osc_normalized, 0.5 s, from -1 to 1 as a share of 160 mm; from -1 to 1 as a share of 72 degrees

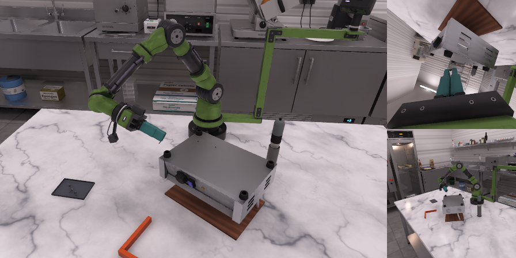R 343 -143 213, 25 90 -36, -89 6 -46, 6. Camera 1017 -8 666, -85 -4 -53, -6 100 2

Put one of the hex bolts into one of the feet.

[0.107, 0.093, 0.043, 0.366, 0.165, -0.280, 1.00]
